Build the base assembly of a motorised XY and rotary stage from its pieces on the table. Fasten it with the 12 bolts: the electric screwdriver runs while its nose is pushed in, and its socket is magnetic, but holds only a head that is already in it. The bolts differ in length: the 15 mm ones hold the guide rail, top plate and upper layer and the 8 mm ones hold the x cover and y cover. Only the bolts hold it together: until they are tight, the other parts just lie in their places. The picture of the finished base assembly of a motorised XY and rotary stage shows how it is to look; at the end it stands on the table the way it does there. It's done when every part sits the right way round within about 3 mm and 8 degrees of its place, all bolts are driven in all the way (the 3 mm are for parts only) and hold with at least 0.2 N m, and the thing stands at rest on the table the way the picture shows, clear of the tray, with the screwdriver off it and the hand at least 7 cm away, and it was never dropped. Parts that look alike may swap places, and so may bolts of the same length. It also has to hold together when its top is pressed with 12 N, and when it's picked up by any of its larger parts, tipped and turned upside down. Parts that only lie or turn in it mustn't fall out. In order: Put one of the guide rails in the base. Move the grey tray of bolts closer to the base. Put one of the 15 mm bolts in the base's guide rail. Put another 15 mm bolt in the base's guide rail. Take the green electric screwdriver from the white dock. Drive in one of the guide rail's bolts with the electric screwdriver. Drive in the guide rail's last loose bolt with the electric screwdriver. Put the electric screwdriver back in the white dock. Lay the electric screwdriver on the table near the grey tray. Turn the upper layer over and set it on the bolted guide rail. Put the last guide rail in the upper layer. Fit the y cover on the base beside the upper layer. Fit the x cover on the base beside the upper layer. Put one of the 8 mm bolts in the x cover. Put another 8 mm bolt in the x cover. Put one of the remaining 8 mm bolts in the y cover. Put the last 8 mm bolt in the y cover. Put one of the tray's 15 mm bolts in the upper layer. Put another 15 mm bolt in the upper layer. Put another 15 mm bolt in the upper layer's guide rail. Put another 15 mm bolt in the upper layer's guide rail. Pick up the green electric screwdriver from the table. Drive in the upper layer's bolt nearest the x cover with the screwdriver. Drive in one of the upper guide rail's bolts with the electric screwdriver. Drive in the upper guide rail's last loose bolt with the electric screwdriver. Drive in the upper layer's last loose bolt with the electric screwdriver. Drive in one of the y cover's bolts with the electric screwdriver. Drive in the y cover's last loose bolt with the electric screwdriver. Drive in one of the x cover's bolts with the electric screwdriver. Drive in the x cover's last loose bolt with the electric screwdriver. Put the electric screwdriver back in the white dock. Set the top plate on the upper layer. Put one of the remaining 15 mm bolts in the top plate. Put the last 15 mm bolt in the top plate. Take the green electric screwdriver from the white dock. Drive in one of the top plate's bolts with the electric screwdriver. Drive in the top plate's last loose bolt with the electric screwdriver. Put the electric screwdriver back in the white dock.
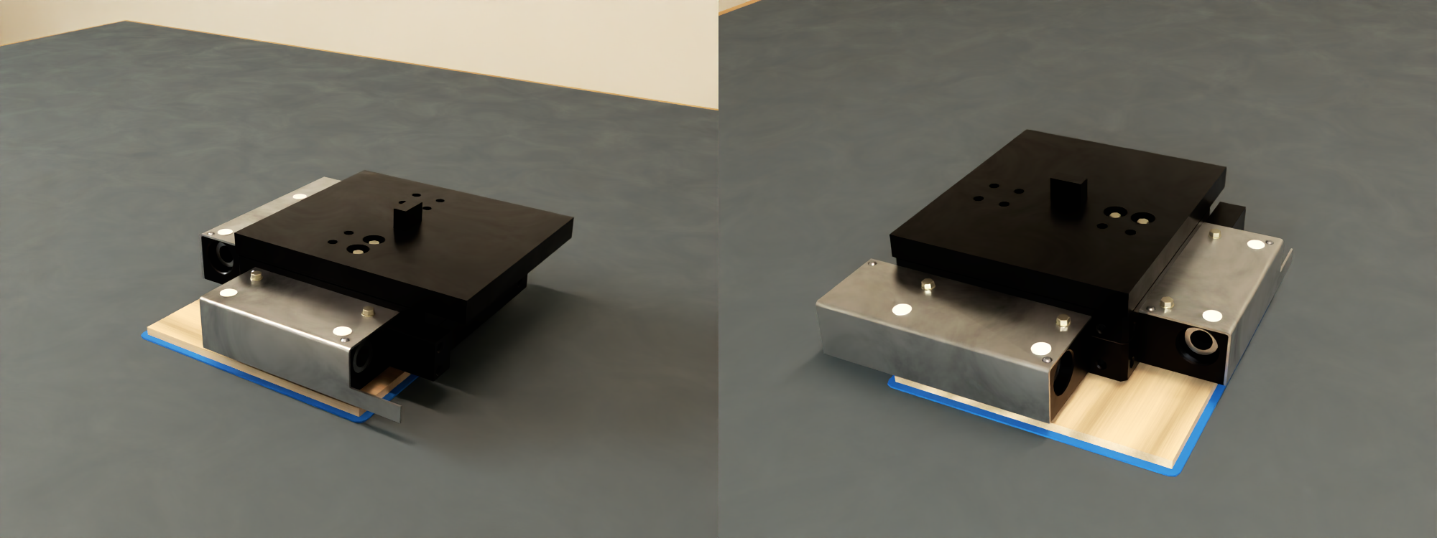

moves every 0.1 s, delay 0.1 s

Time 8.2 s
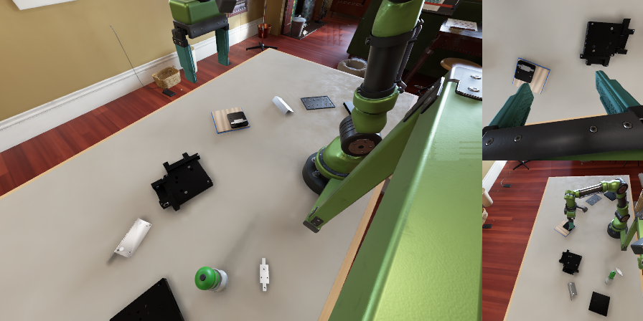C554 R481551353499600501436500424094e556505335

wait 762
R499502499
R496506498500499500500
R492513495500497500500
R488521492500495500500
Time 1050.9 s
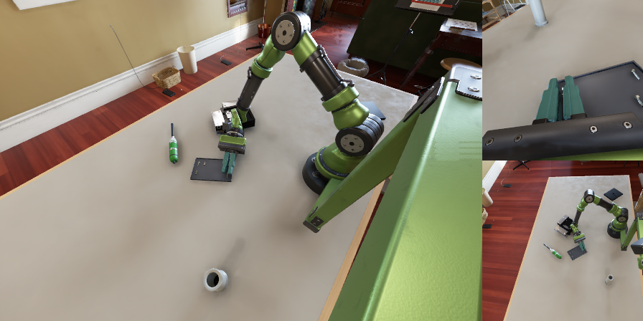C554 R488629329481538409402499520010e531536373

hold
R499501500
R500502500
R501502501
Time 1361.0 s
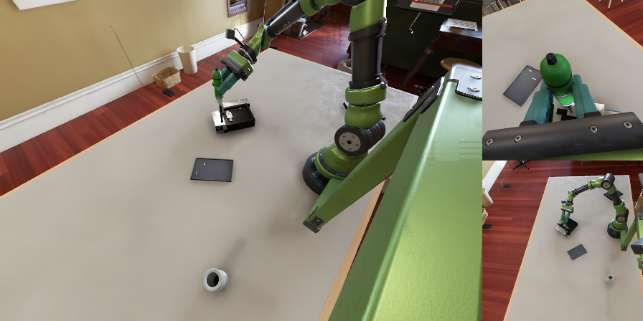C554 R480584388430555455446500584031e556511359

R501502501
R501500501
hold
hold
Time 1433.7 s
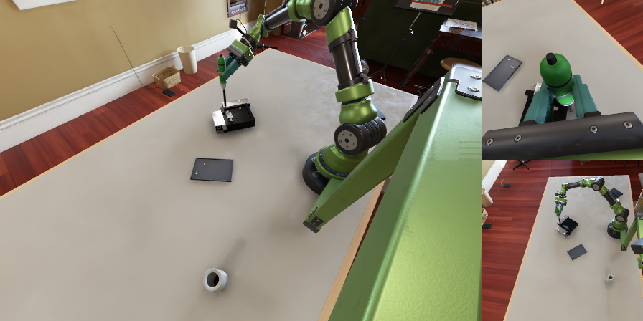C554 R481586417430556456446500584031e553525378

hold
hold
hold
hold
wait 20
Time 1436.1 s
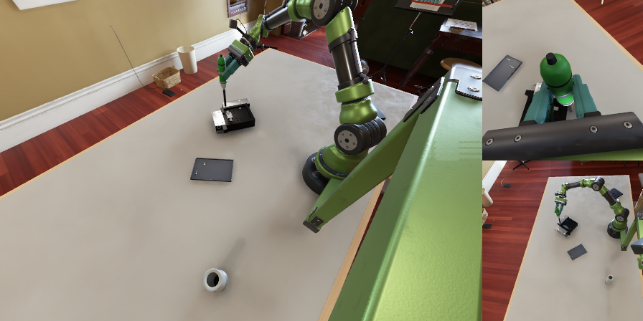C554 R481586417430556456446500584031e553525378

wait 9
R500504499
R500502499
R500499499
R500496499
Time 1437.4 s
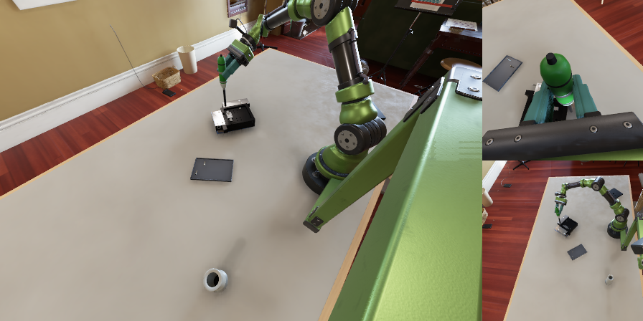C554 R481586417430556456446500584031e553525378

R503493500
R507488502
R515487504
R521489506
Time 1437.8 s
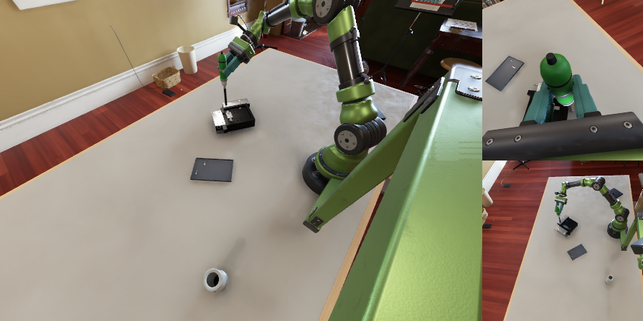C554 R483583417431557456446500584031e554523377

R526492508501501500500
R527493509
R522496507
R515497504
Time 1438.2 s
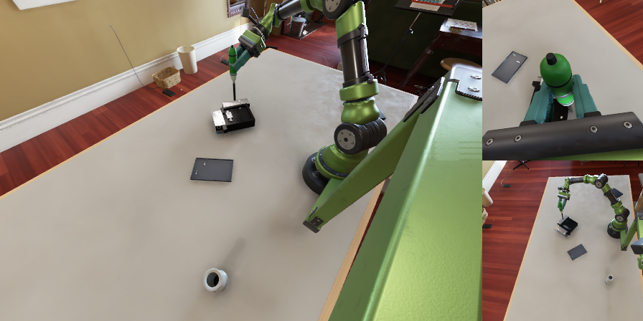C554 R494579421430557457447499585031e559521376

R508498501
hold
hold
hold
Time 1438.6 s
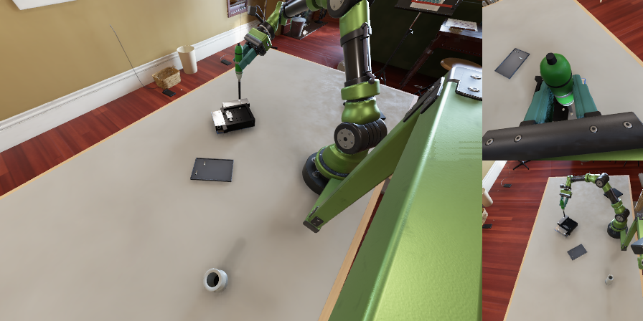C554 R498578421430557457447500585031e561521376

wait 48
R500501500501500500500
R501502499
R502504497502500501500
R503507496504500501500
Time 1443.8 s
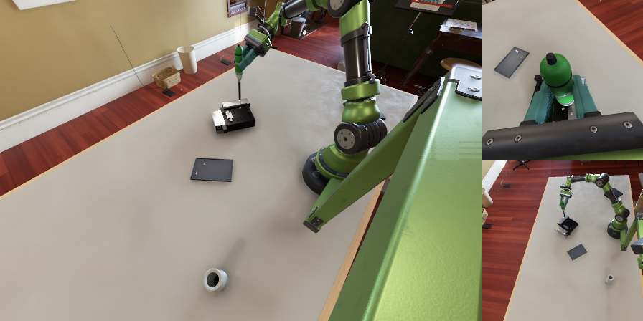C554 R498579421430558458447498585031e561520376

R503508496504500500500
R502507497
R501505498501500500500
hold
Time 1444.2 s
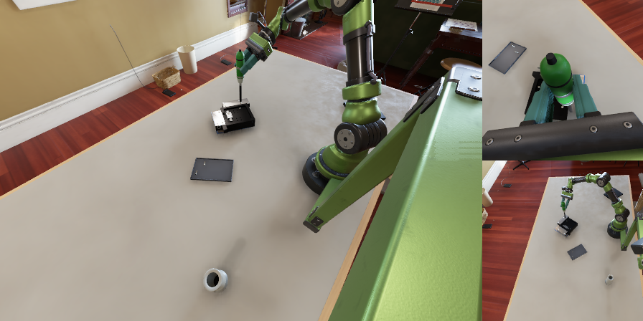C554 R499583420430560460447495585031e561519374

R500500500
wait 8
R500500500
R500501500
R500502500
R500502500
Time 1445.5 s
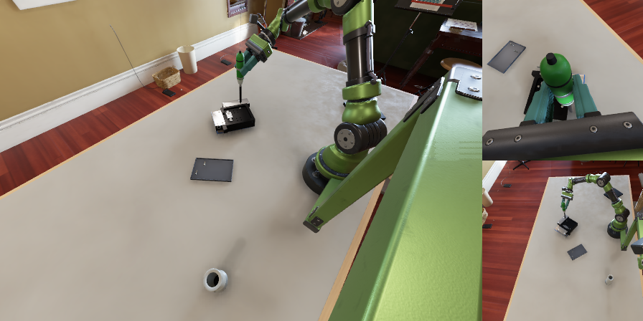C554 R499583419430560461447494585031e561519374

hold
R500502500
hold
hold
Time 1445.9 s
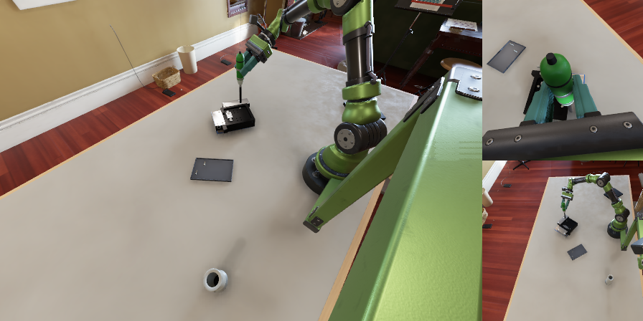C554 R499584420430560461447494585031e561519374

hold
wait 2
R500502500
R500503500
R500504500
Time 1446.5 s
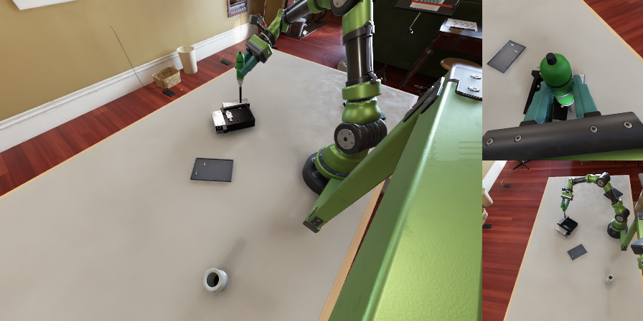C554 R499584420430560461447494585031e561519374

R500504500
hold
hold
R500504500
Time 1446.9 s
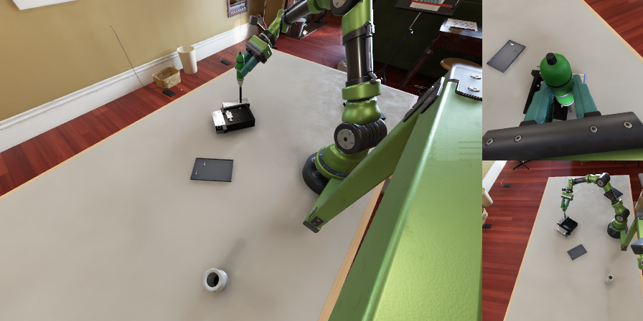C554 R499584420430560461447494585031e561519375

hold
R500503500
R500503502499500500500
R500504503498500500500
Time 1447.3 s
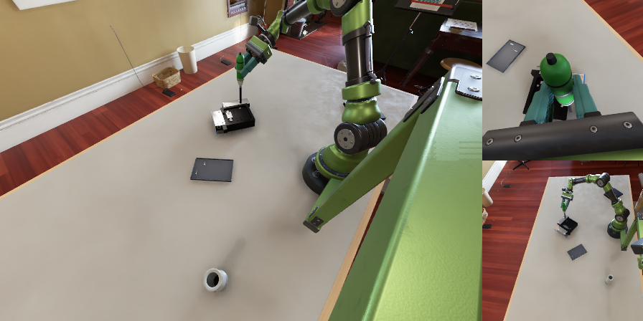C554 R499585420430560460447494585031e561519375

R501503504497500500500
R501503505497500500500
R501504505497500501500
R501504504497500500500
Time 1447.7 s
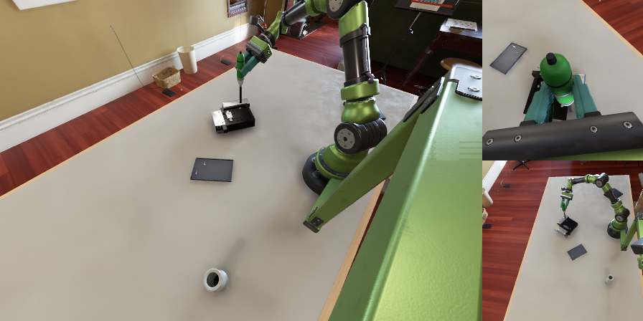C554 R499585422430557457447498585031e561521377

R500504502499500500500
hold
hold
hold
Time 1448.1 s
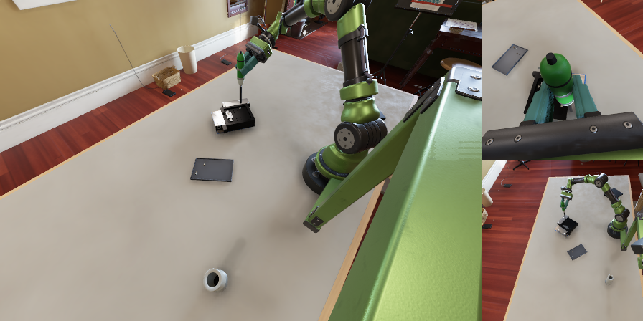C554 R499585422430556456447500585031e561523379

R500504500
hold
hold
R500505500
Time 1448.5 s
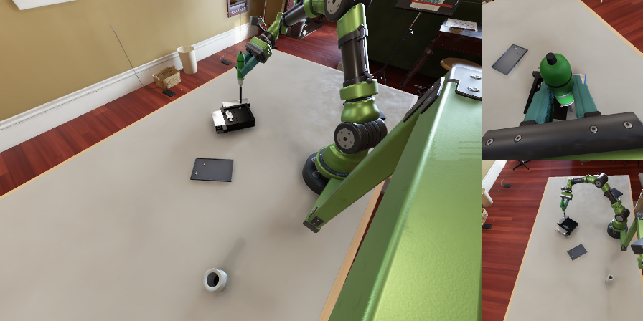C554 R499585422430556456447500585031e561523379

hold
hold
hold
hold
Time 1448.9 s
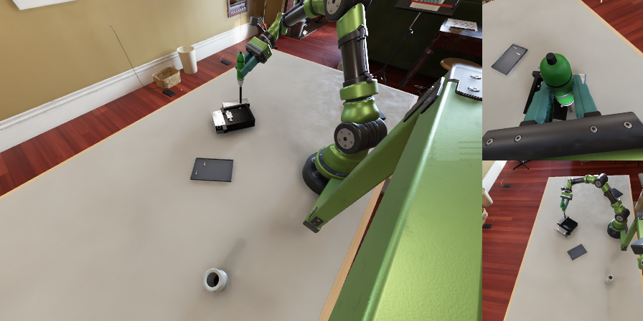C554 R499585422430556456447500585031e561523379

hold
hold
hold
hold
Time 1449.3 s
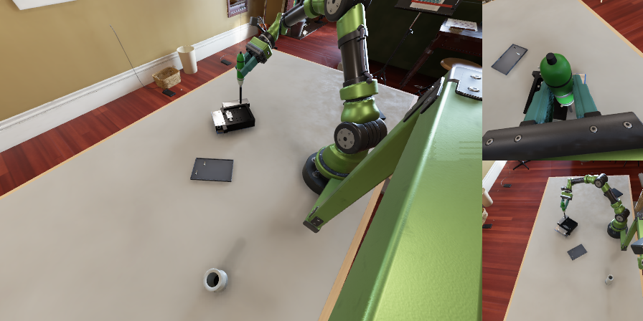C554 R499585422430556456447500585031e561523379

hold
hold
hold
hold
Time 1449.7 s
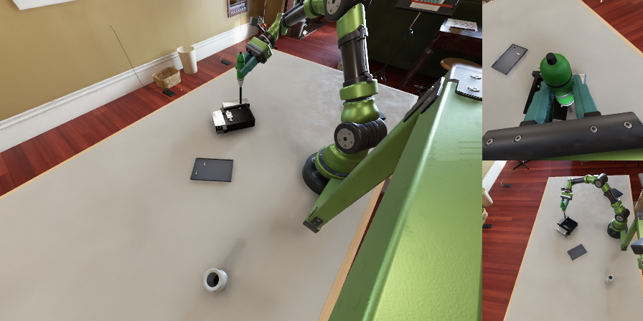C554 R499585422430556456447500585031e561523379

R500504500
hold
hold
hold
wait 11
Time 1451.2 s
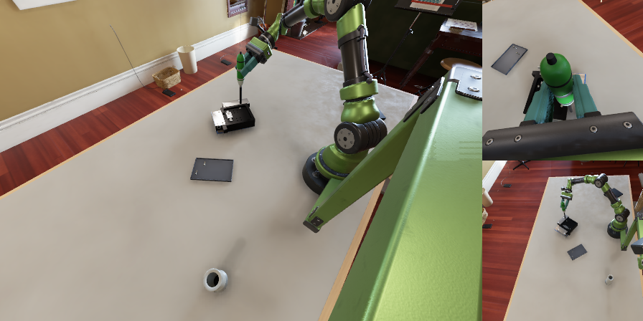C554 R499586422430556456447500585031e561523379

hold
hold
hold
hold
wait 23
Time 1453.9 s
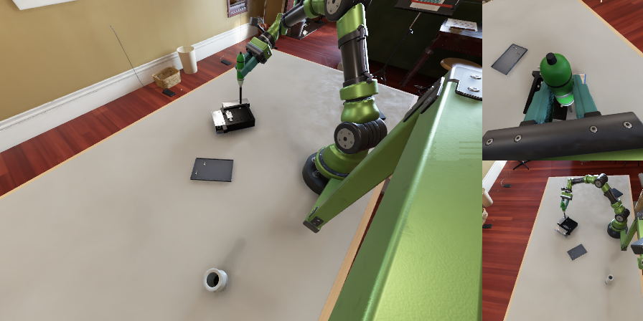C554 R499586422430556456447500585031e561523379

hold
hold
hold
hold
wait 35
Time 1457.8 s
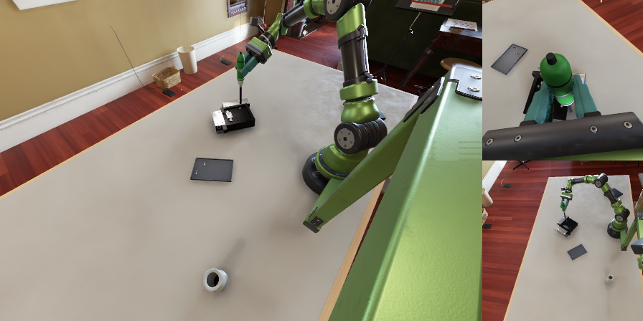C554 R499586422430556456447500585031e561523379

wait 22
R500503500
R500502500
R500500500
R500498500
R500495500
R500492500
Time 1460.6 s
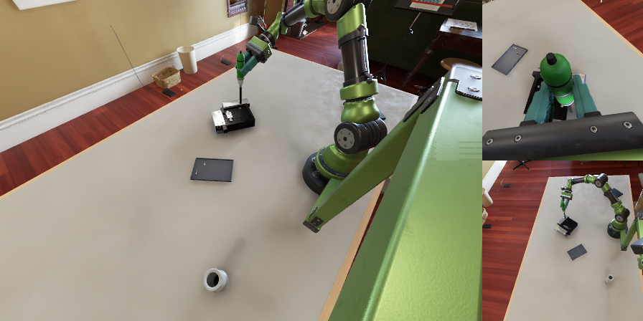C554 R499585422430556456447500585031e561523379

R500489498
R501490494500499500500
R500491488500498500500
R498492480500497500500
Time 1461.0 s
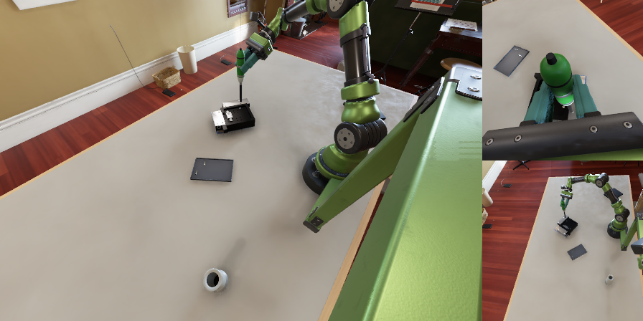C554 R499582421430557456447500585031e561521377

R497494470500496500500
R497494461499494501500
R497494455499493501500
R497494453500493500500
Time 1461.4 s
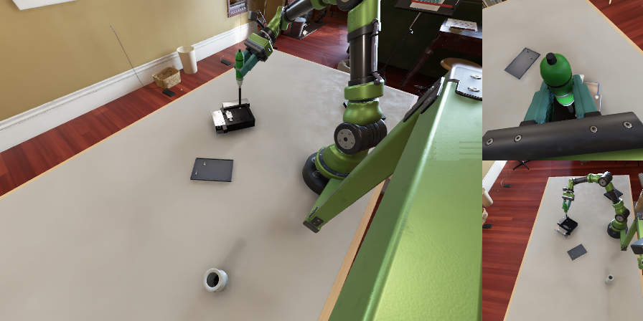C554 R498579408433556452442499581031e562515370

R496493451500493500500
R496493451500493500500
R495494450500493500500
R495494451499493500500
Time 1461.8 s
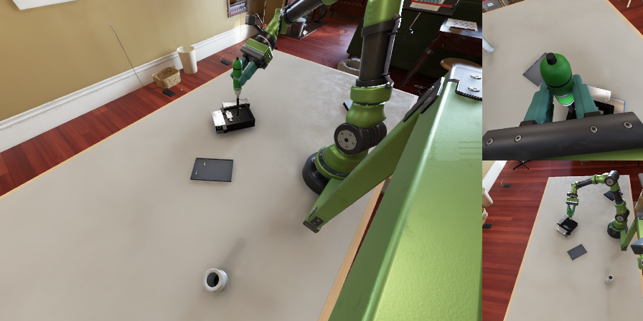C554 R497576387438556446434499575031e564508357

R496494452499492500500
R496493452500492500500
R496493451500493500500
R497494451500493500500
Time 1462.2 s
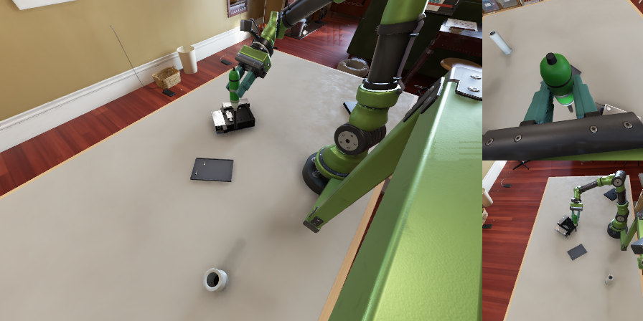C554 R495574365444556439426499567031e567504346

R498494452499493500500
R498494452499493500500
R497493452500493500500
R496494452500493500500
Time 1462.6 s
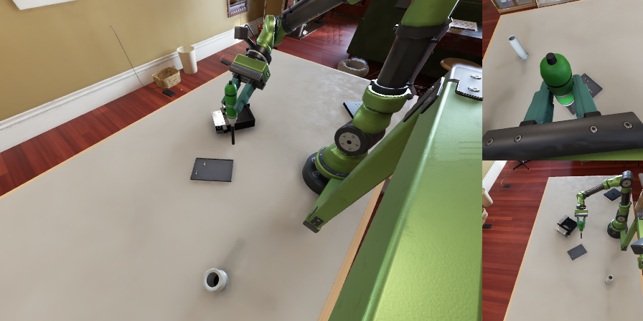C554 R493571343451556433419499559031e572502335

R496494452500493500500
R496493452500493500500
R496493452499493500500
R496493451499493500500
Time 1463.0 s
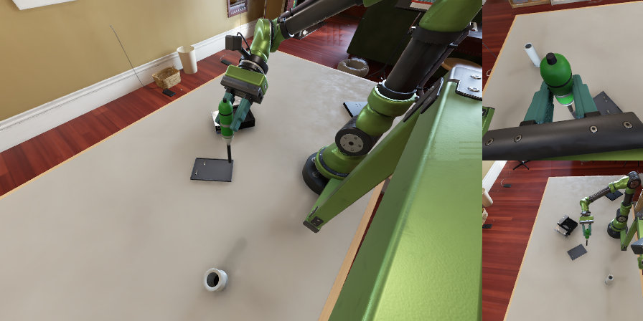C554 R492569322459557429413499550031e576502329

R496493451500494500500
R496493452500494501500
R496493452500493501500
R496494452500493500500
